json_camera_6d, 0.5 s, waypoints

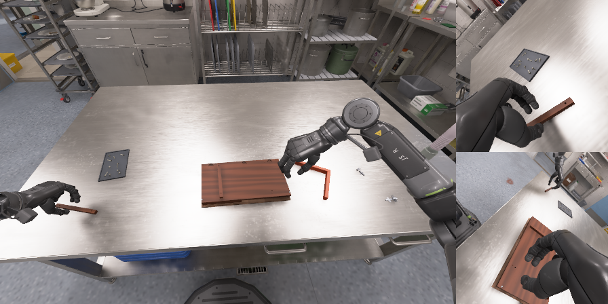R 198 60 555, -2 67 74, -100 5 -8, 22, tips 15 28 124, 24 65 125, 6 66 125, -10 41 66, -21 39 59. L -510 172 601, 1 64 77, -16 76 -63, 24, tips 15 -28 124, 23 -66 125, 6 -66 125, -10 -40 66, -21 -39 60. Base. Camera 604, 0 -67 -74
{"right": {"position": [0.198, 0.060, 0.555], "rotation": [0.092, 0.737, -0.669, -0.996, 0.054, -0.077], "gripper": 0.022, "thumb": [0.015, 0.028, 0.124], "index": [0.024, 0.065, 0.125], "middle": [0.006, 0.066, 0.125], "ring": [-0.010, 0.041, 0.066], "little": [-0.021, 0.039, 0.059]}, "left": {"position": [-0.510, 0.172, 0.601], "rotation": [0.986, 0.123, -0.109, -0.164, 0.760, -0.629], "gripper": 0.024, "thumb": [0.015, -0.028, 0.124], "index": [0.023, -0.066, 0.125], "middle": [0.006, -0.066, 0.125], "ring": [-0.010, -0.040, 0.066], "little": [-0.021, -0.039, 0.060]}, "base": [0.000, 0.000, 0.000]}

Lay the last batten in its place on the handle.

{"right": {"position": [0.198, 0.060, 0.555], "rotation": [0.092, 0.737, -0.669, -0.996, 0.054, -0.077], "gripper": 0.022, "thumb": [0.015, 0.028, 0.124], "index": [0.024, 0.066, 0.125], "middle": [0.006, 0.065, 0.125], "ring": [-0.010, 0.041, 0.067], "little": [-0.021, 0.039, 0.060]}, "left": {"position": [-0.510, 0.188, 0.624], "rotation": [0.987, 0.128, -0.101, -0.163, 0.759, -0.630], "gripper": 0.024, "thumb": [0.015, -0.027, 0.124], "index": [0.023, -0.066, 0.125], "middle": [0.006, -0.066, 0.125], "ring": [-0.010, -0.040, 0.066], "little": [-0.021, -0.039, 0.060]}, "base": [0.000, 0.000, 0.000]}
